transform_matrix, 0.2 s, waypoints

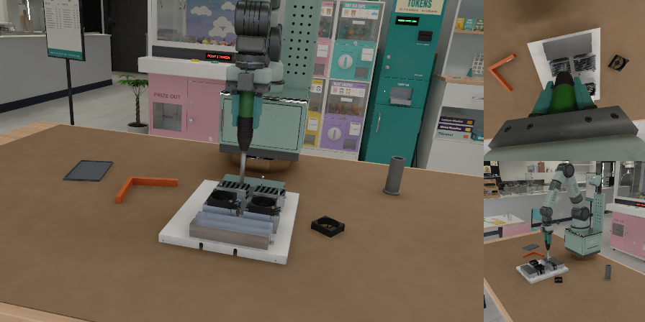R 338 -1 216, 0 0 -100, 1 100 0, 37. Camera 1210 152 428, -93 -17 -33, -20 98 7
matrix: -1.000 0.015 -0.004 0.338 0.015 1.000 0.001 -0.001 0.004 0.001 -1.000 0.216; gripper: 0.037

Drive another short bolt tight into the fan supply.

matrix: -1.000 0.014 -0.002 0.338 0.014 1.000 0.002 -0.001 0.002 0.002 -1.000 0.220; gripper: 0.000
